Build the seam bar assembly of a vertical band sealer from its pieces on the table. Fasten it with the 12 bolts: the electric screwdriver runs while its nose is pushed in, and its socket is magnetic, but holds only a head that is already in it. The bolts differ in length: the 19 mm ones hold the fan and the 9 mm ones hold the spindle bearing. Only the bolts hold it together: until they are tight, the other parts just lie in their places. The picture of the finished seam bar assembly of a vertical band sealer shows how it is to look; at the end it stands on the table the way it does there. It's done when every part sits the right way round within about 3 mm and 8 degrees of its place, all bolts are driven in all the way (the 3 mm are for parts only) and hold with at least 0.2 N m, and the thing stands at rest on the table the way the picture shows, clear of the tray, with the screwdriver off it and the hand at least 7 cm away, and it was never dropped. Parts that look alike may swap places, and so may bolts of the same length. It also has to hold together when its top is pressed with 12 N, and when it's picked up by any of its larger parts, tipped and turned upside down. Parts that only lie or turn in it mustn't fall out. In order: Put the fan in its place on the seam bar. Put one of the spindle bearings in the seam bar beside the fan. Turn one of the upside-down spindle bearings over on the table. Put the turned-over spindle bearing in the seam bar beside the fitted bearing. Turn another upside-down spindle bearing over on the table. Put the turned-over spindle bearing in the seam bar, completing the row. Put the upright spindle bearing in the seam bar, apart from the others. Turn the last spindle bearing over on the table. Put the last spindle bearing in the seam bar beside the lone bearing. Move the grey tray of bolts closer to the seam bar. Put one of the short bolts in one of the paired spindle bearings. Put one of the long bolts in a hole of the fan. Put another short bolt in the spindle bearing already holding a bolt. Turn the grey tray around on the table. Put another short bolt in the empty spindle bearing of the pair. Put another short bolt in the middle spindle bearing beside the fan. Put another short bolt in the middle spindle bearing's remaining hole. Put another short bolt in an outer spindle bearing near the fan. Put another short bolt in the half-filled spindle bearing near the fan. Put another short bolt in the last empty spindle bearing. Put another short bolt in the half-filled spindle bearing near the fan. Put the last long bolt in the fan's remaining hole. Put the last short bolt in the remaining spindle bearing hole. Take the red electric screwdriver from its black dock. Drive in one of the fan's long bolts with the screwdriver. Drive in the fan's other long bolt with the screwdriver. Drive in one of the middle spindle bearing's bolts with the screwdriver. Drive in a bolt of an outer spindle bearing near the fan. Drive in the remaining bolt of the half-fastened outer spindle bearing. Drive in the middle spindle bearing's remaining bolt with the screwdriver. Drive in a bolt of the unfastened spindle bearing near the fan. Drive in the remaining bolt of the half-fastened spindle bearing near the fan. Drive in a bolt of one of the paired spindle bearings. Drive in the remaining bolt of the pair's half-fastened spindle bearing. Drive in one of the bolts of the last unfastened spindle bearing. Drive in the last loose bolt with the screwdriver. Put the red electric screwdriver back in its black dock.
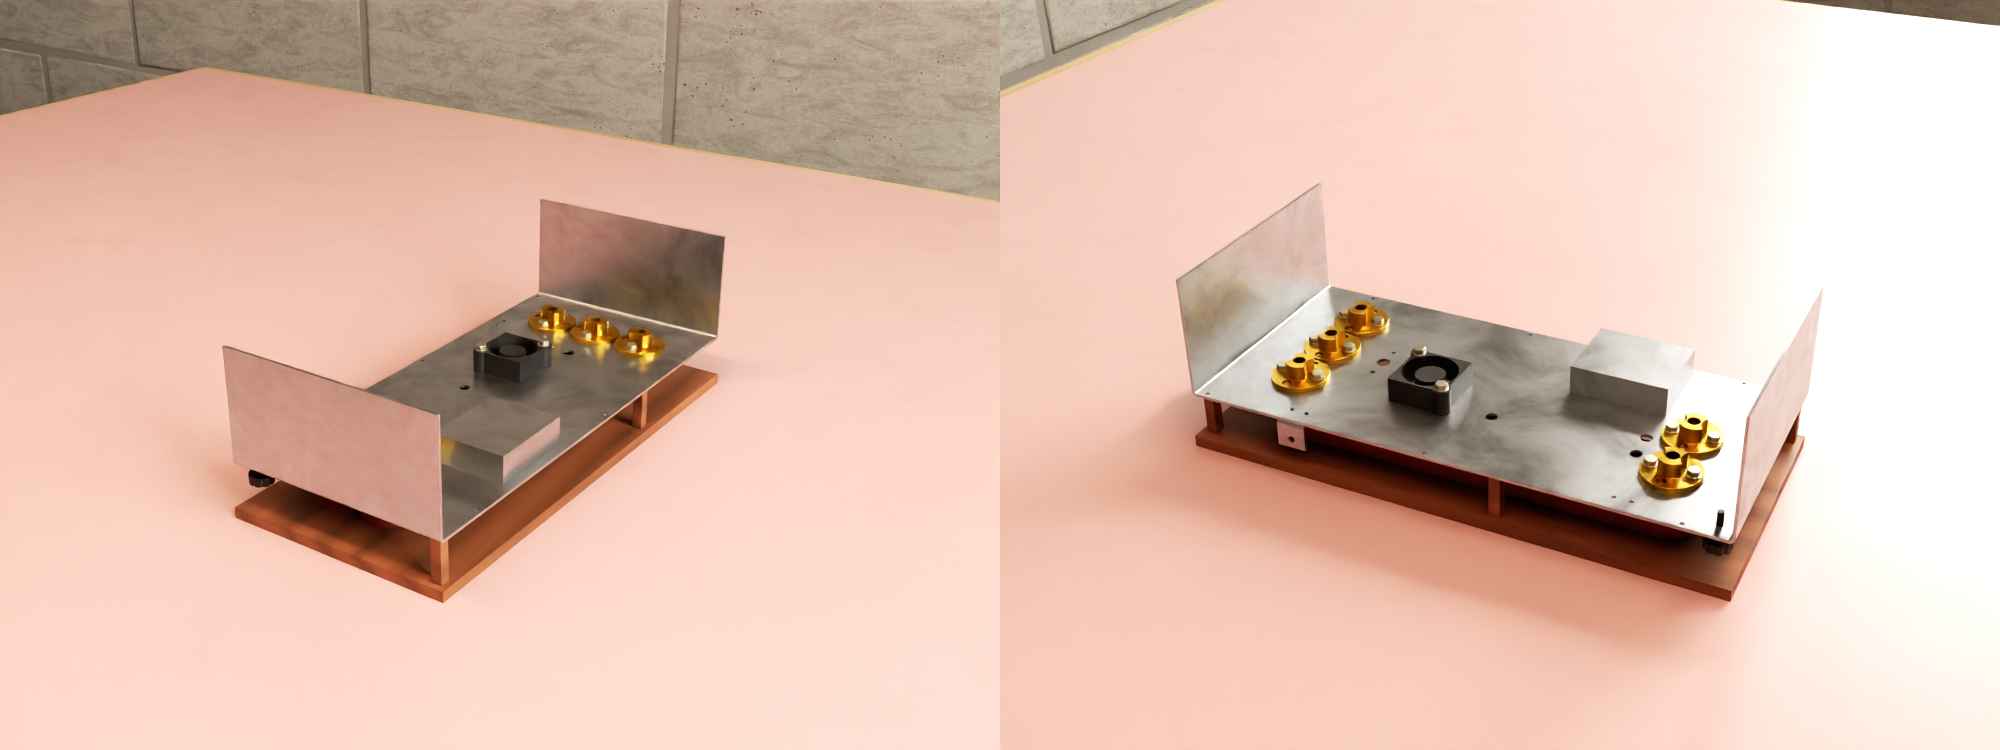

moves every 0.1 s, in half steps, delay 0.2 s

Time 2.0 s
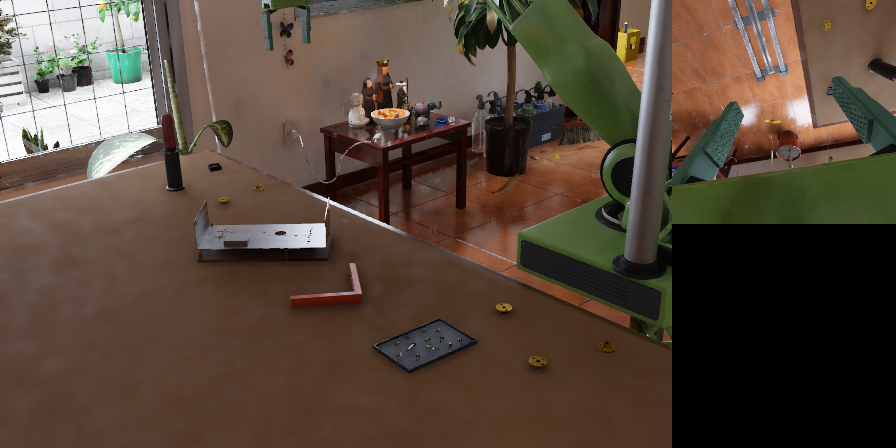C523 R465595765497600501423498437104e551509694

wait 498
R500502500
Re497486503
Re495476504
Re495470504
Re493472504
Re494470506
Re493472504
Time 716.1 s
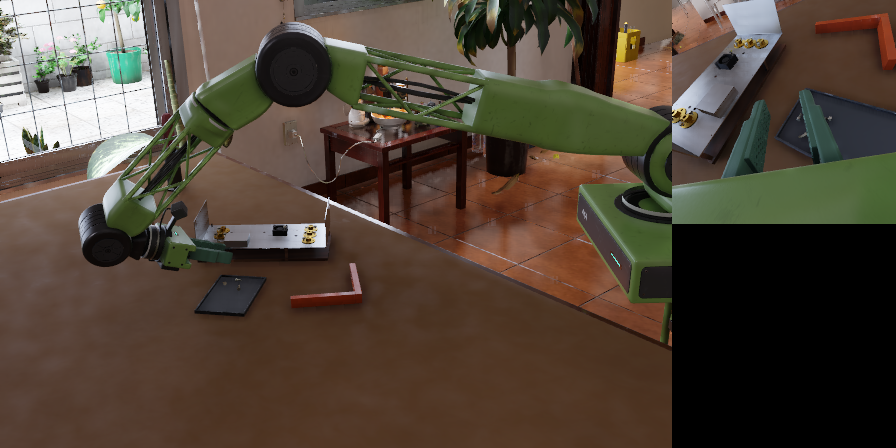C523 R437667609582541540544499410034e475572590

hold
hold
hold
hold
hold
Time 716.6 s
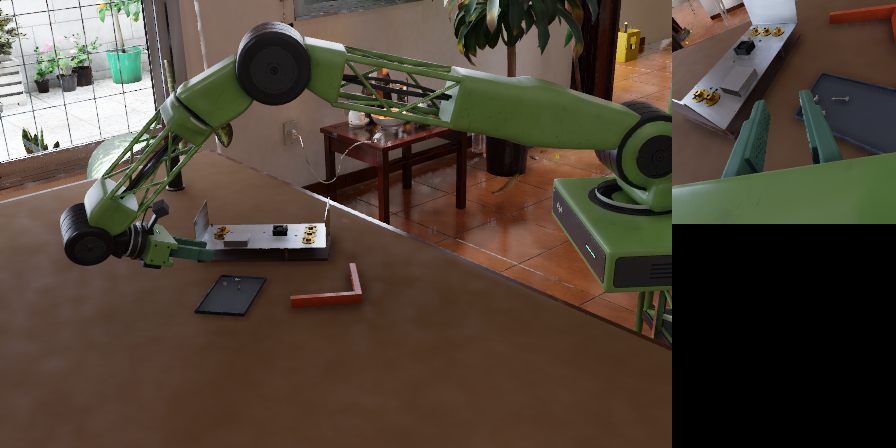C523 R431667611581541541546499411034e471572592

hold
hold
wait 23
R500498500
R499496498
R499492498
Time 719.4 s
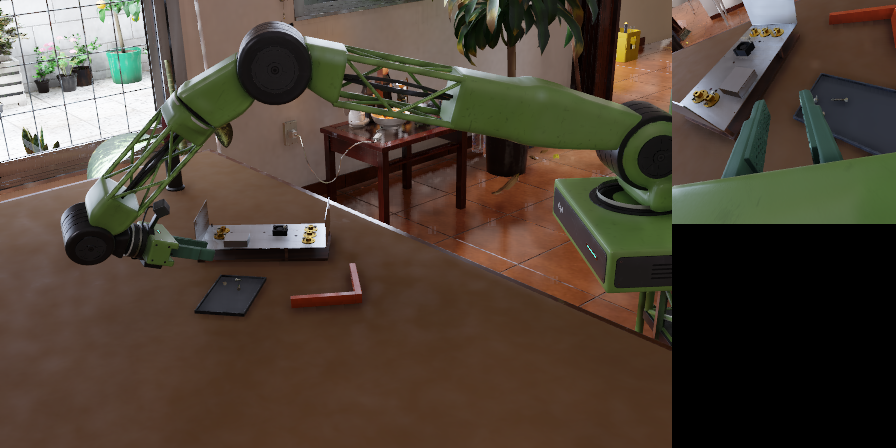C523 R431667611581541541546498411034e471572592

R502490499500502500500
R506486498500504500500
R511484494500508500500
R520488489500514500500
R527496487500520500500
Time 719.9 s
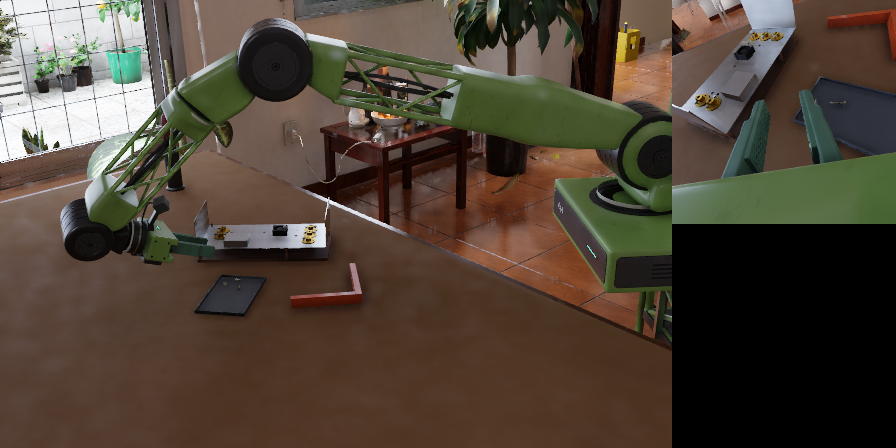C523 R432664611582541540544499410034e472569593

R533508485500528500500
R534520482500530500500
R533534485500530500500
R529540486498528501500
R522540490497522499500
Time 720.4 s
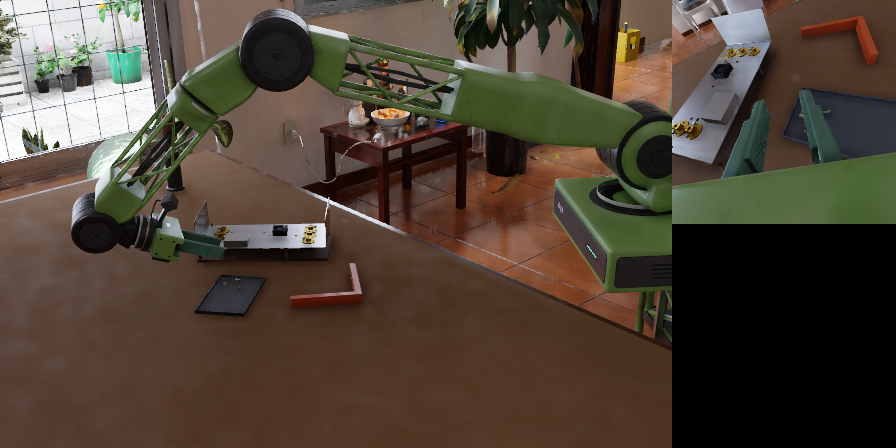C523 R440666607589541522524499403034e472568598

R514534493500516500500
R509524495500510500500
R506510498
hold
R500502500
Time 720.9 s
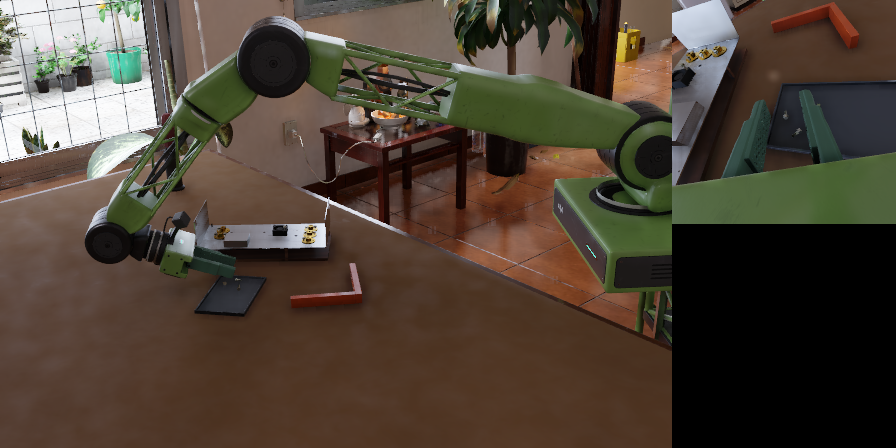C523 R444674605591541507509498400034e470571602

hold
hold
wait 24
R500500500500502500476
R500502500
R503504501500500500500
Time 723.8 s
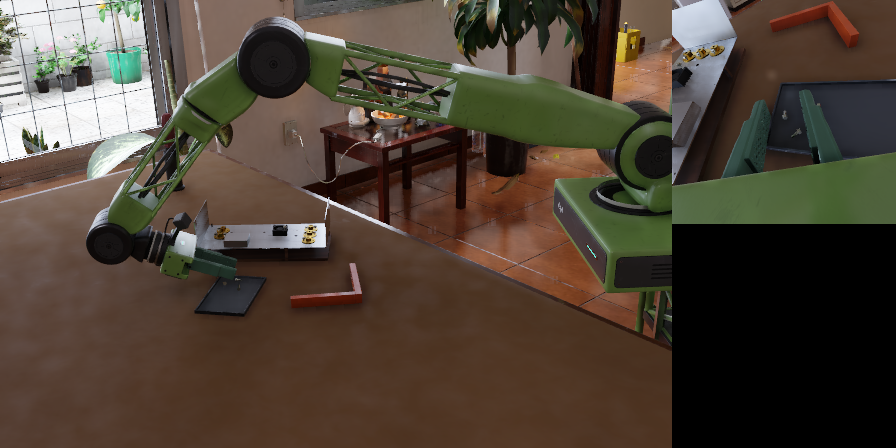C523 R444675605591541507508498400030e470571602

R503506503
R504506505
R502508506
R503508503
R503508503
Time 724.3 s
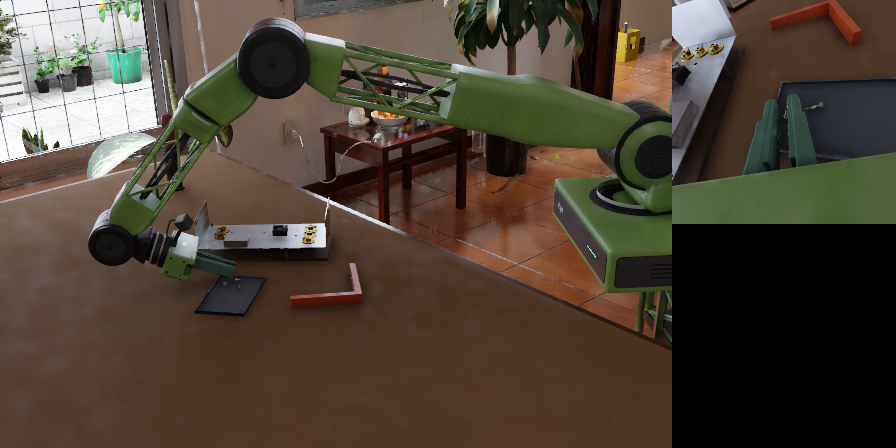C523 R445676606591541507508498400010e470572603

R503510503
R501512502
R500512500
R502510499
R502508499
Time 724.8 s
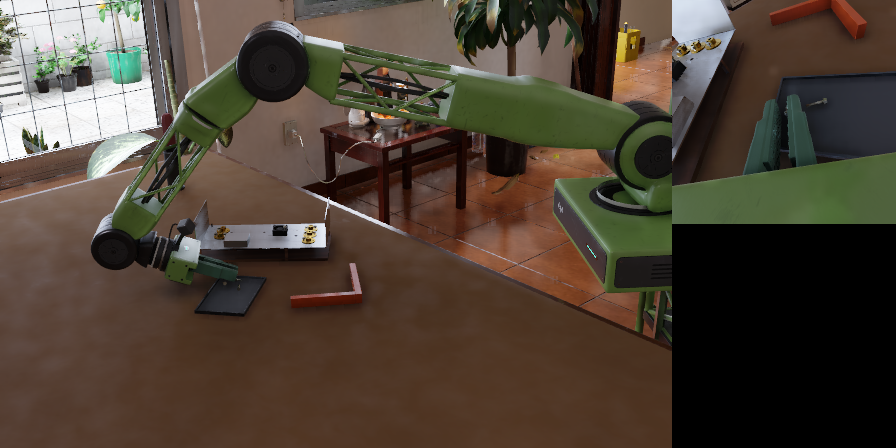C523 R445679607591541507508498400010e470574603

R504508499
hold
R502504499
R502504499500500500490
hold
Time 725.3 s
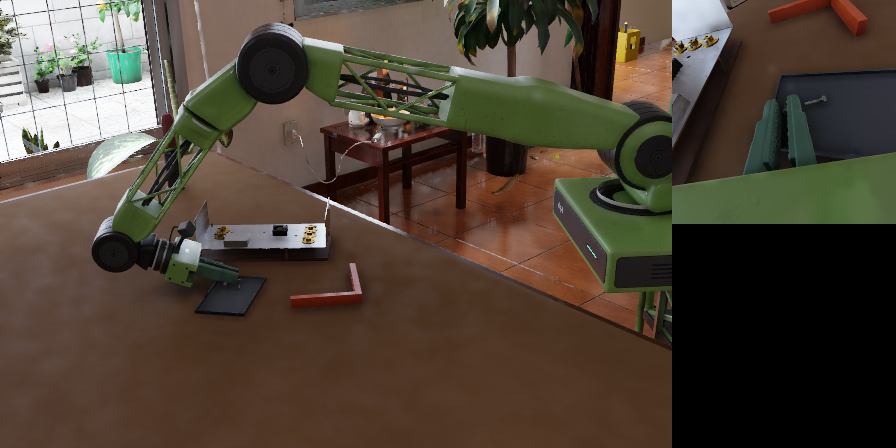C523 R446680606591541507508498400010e470574603

hold
hold
hold
hold
hold
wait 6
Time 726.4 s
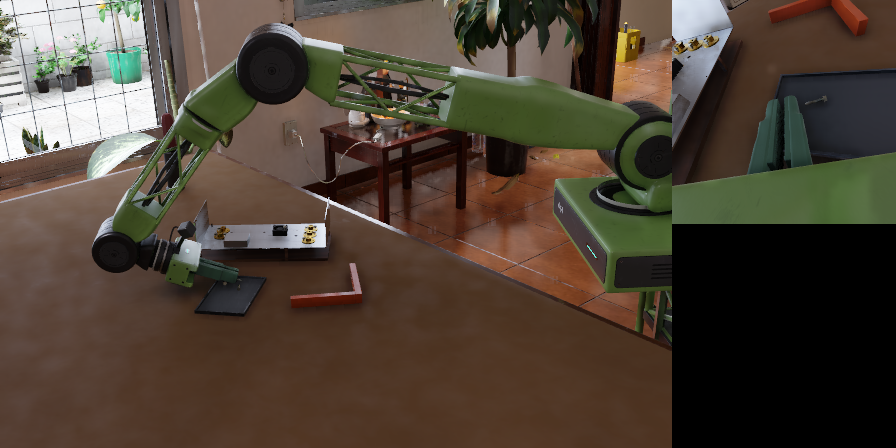C523 R446680607591541507508498400005e470574603

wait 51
R502502499
R501498497
R501492497
R500482500
R501472502501502502500
R503466503499506504500
R506464506498510507500
R511470509499514511500
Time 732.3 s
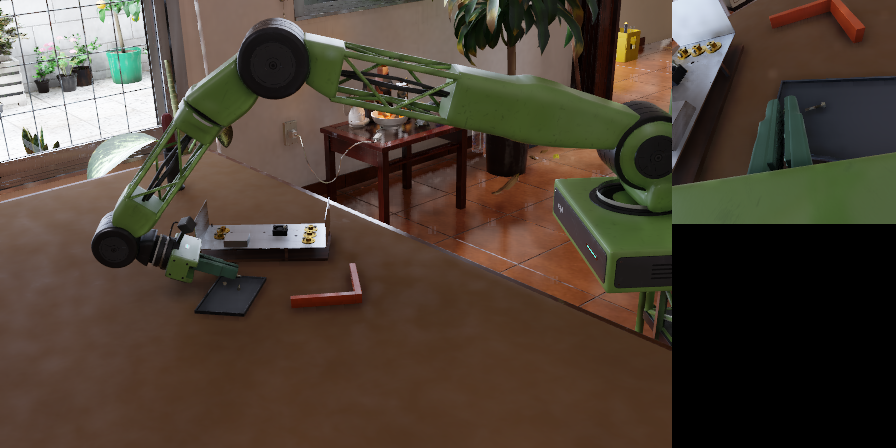C523 R446676606591541506507499400005e471568604

R514478510501520515500
R518486511500526519500
R520494514501530521500
R520498514501530523500
R518500517504530524500
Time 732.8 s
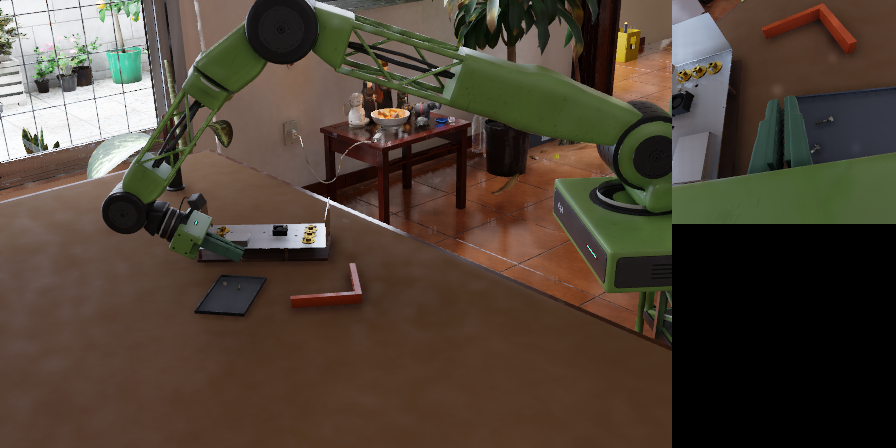C523 R450669609585552491490498401005e477553613

R518498517506530523500
R518498517505530521500
R518498517507530521500
R518498517510530522500
R518498517510530522500
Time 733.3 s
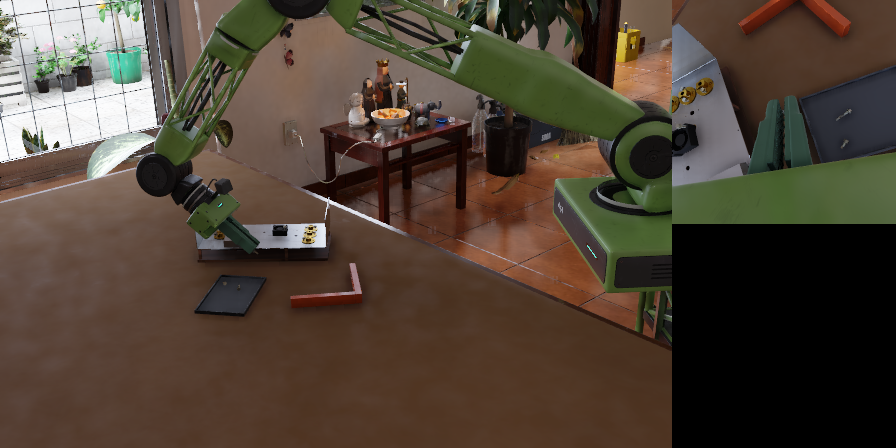C523 R456669614567569472464498407005e486537624

R518498517511530520500
R517498518513530519500
R518498515513530519500
R518500517515530518500
R519500519514530516500
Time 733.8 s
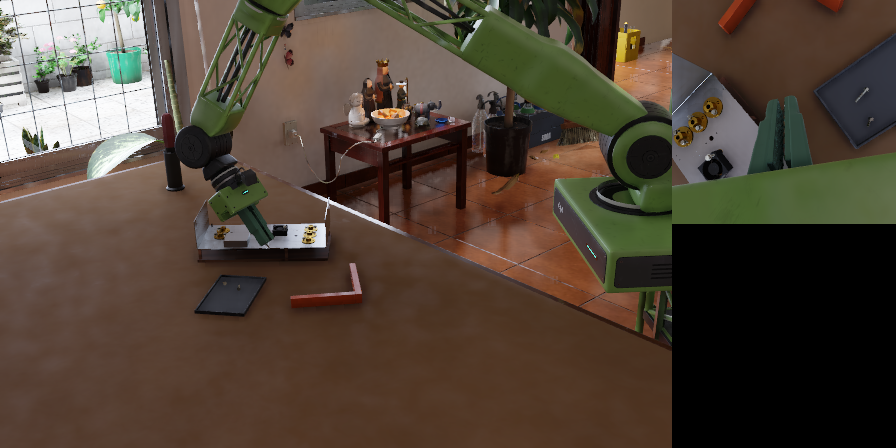C523 R461668618544582465440499420005e496521630

R518500517516530516500
R518498517518530515500
R518496517518530515500
R518498517517530513500
R517500519519530513500
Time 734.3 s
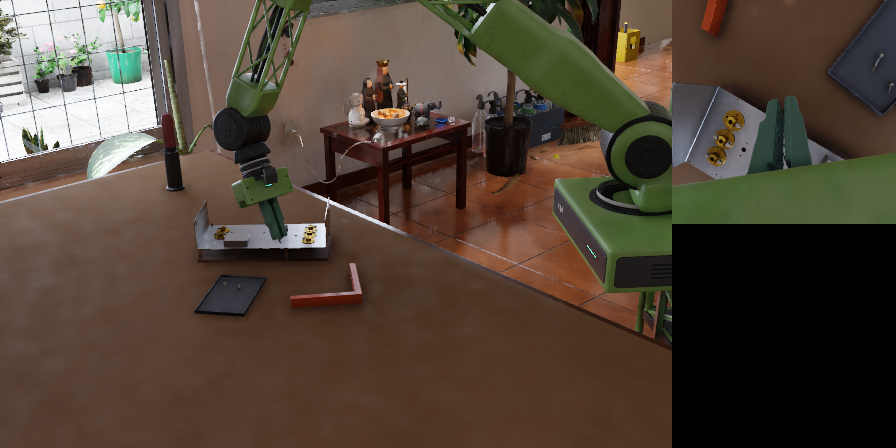C523 R467668622522592468420498440005e506509633

R517500519520530510500
R519500519520530510500
R517500518522528509500
R517500518522530507500
R519500519523530505500
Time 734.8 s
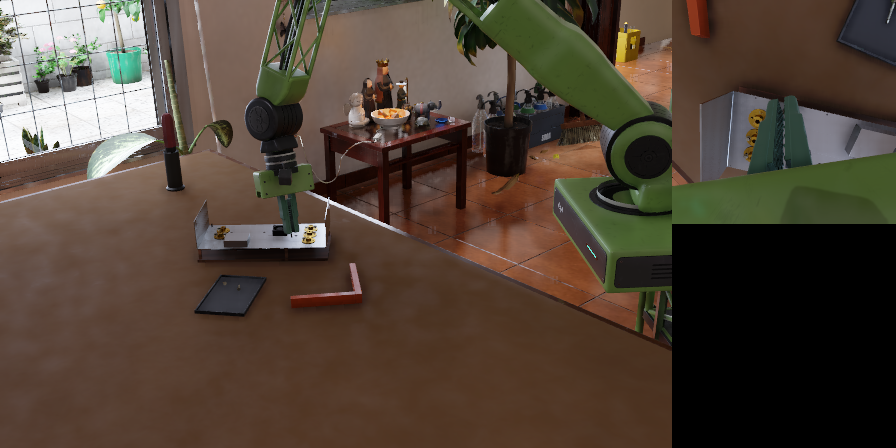C523 R472668627505598481407498464005e512502631

R522500520522528503500
R518500515518524502500
R515500512516522503500
R513502513515520501500
R511506513515518501500
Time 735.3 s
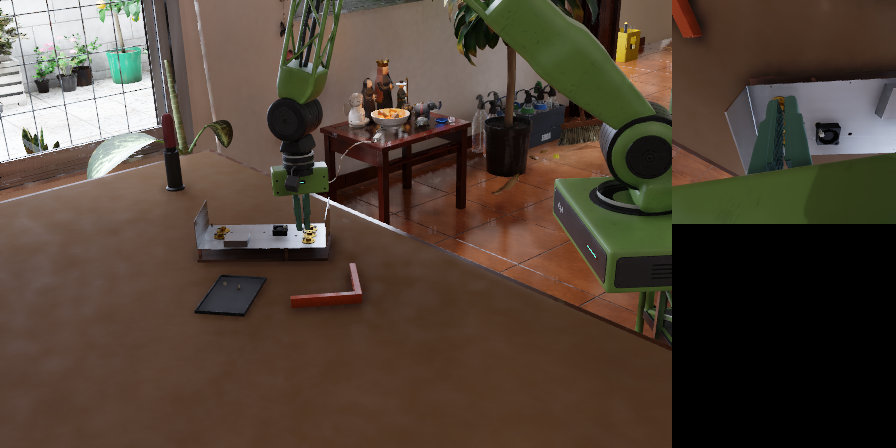C523 R477668631499600499401499488005e515498627

R508508512513516500500
R507508508511514501500
R506508504506510500500
R503506503504504499500
R501504502
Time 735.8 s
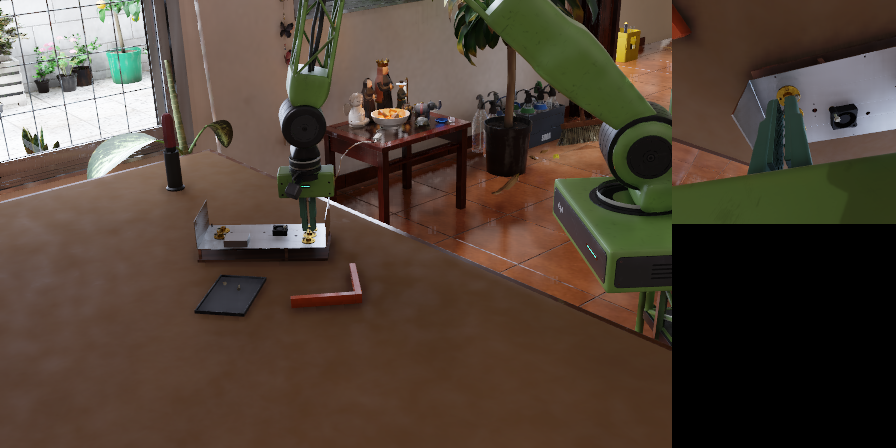C523 R480670634499599511400498503005e514499624

hold
R500502500
hold
hold
hold
hold
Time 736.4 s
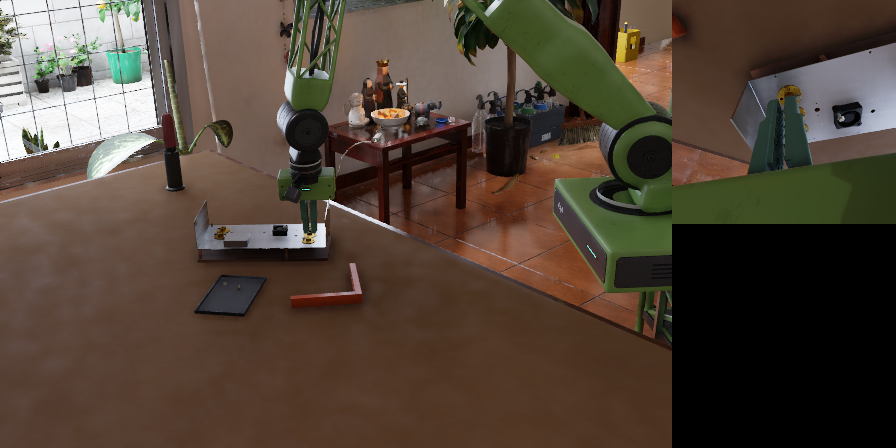C523 R480671634500599512400499504005e513499624

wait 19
R502502499
R504506499
R504512499
R504514499
R504512499
R502508499
R498506501
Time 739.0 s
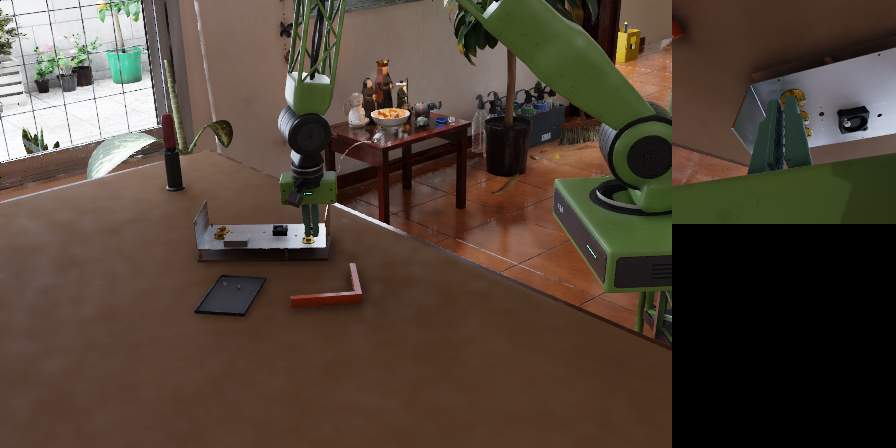C523 R481673634500599512400499504005e512501624

R498504501
R500502500
R500502500
R500504500
hold
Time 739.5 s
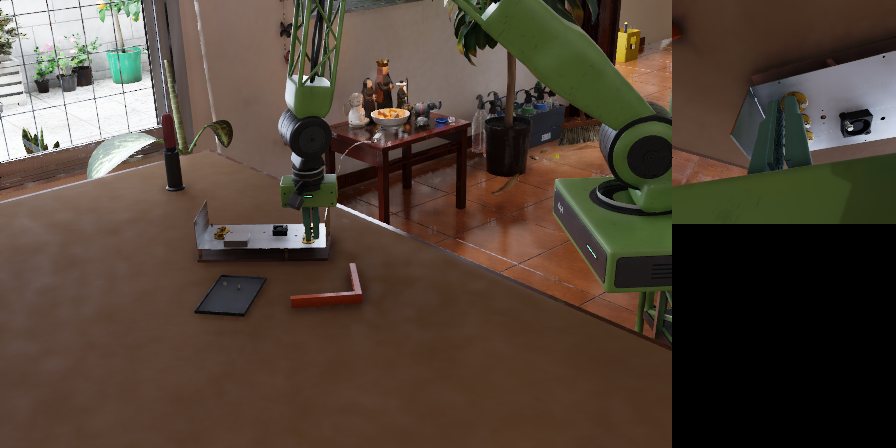C523 R481675634500599512400499504005e511502624

R500502500
R500502500
hold
hold
hold
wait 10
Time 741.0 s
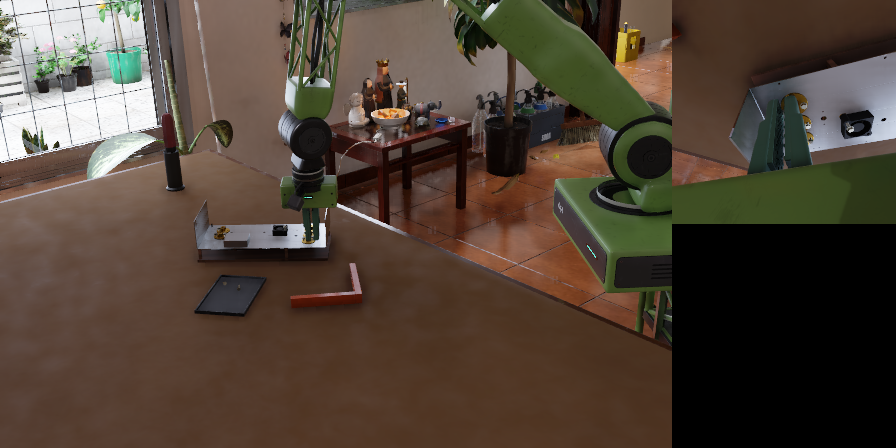C523 R481675634499599512400499504005e510502624

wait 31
R500500500500500500514
R500500500500500500504
hold
R498500501
R500496500
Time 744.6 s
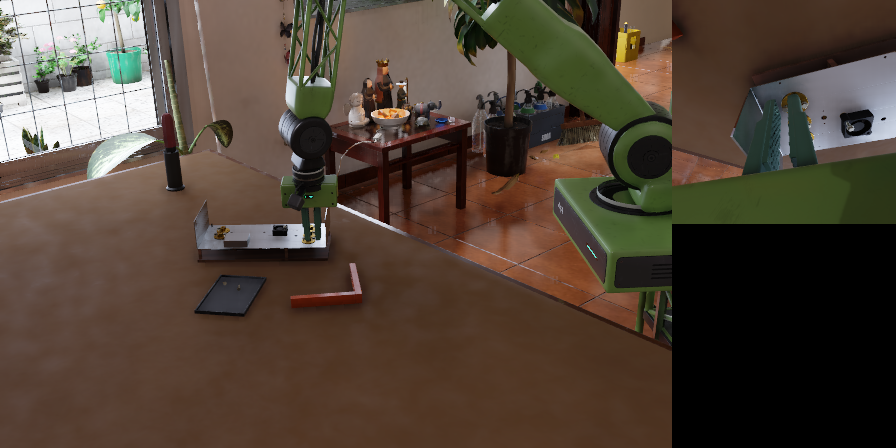C523 R481675634499599512400499503010e511502624

R500492500
R500486500
R500474500
R500464500498496501500
R499456496496490501500
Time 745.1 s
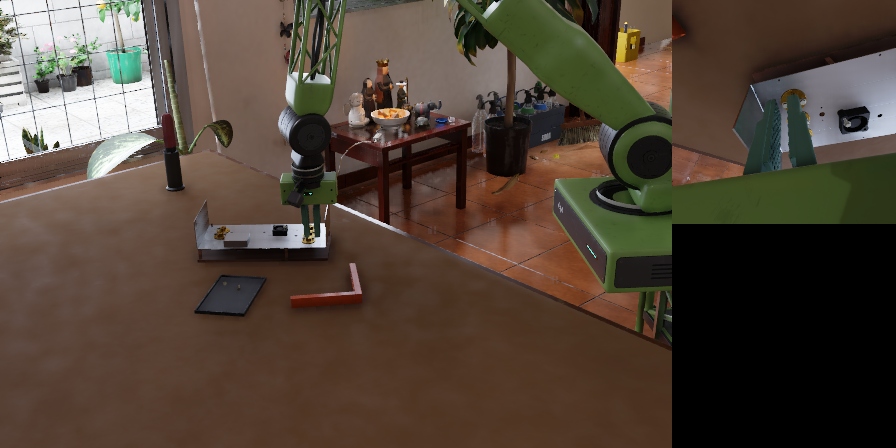C523 R481671634499599512400499504010e513500624

R497454492494484500500
R494456489491478499500
R491460486489472498500
R492466484487468498500
R492470482487466498500
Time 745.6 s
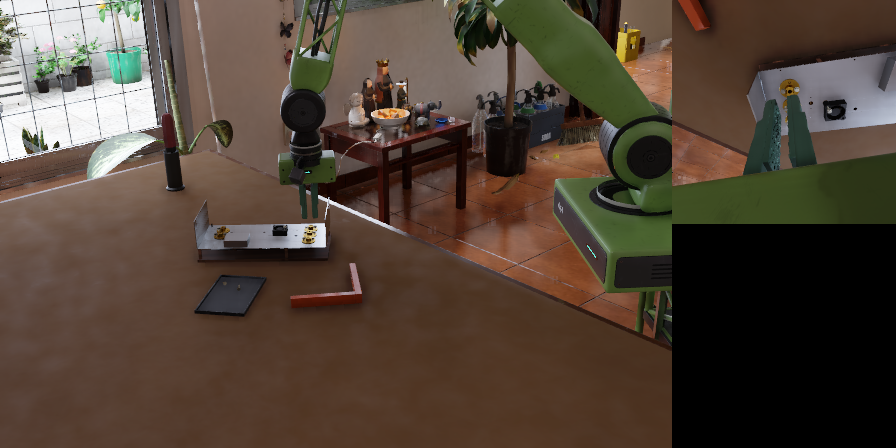C523 R480660632498600505401499487010e522491624

R490472484486466496500
R490476484487464494524
R490480484487464494500
R490482484487464494500
R492482484487464494500
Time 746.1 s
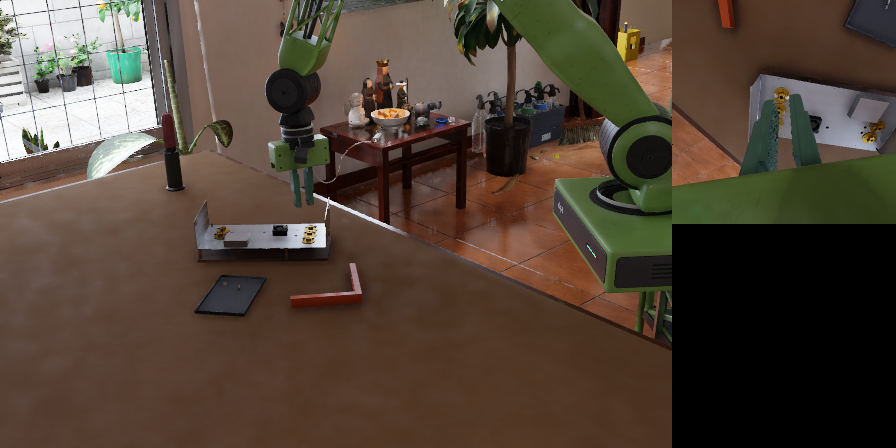C523 R477653627502600493410499456029e525488625

R490482482487466492500
R490484482489466491500
R488484483490464491500
R490484482490464491500
R490486482490466489500
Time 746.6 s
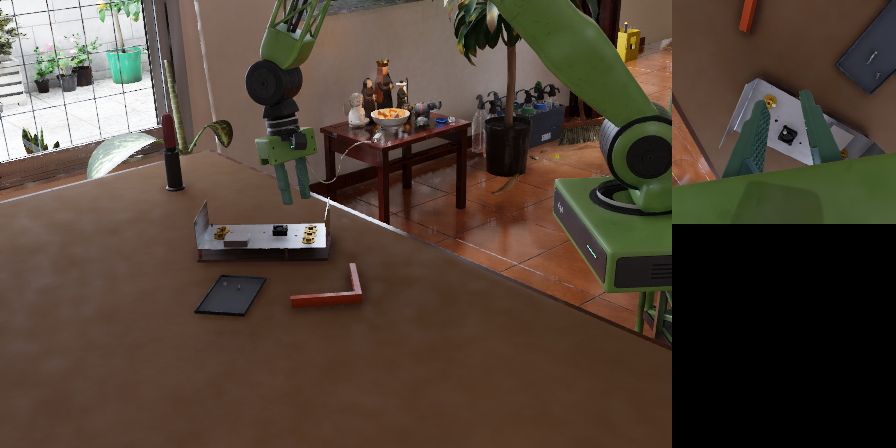C523 R475648624512598485427498432034e524489625

R490490484492466488500
R489492485492464488500
R489494485494464487500
R489498485494466487500
R488498483496466489500
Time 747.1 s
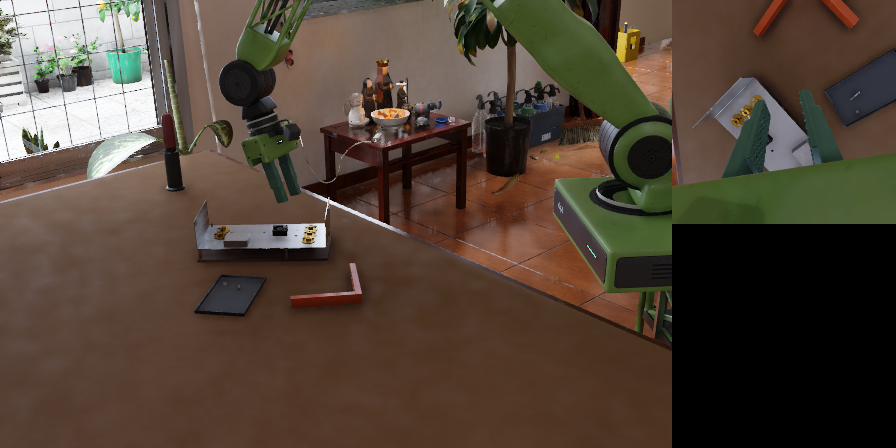C523 R471645620527595483452498412034e520493622

R489496485495464487500
R488498483497464486500
R487500486497466486500
R489502485497466486500
R489506487499464485500
